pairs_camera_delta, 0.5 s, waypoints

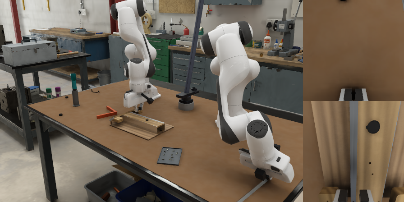R -74 44 1708, 3 95 32, -66 26 -71, 17. L 457 294 1175, 35 72 60, 70 22 -68, 4. Camera 686, -1 -95 -33

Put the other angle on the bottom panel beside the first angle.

L: position x=-14 y=+5 z=-14 rotation rx=-0.1 ry=+0.4 rz=+0.6 grip=+3
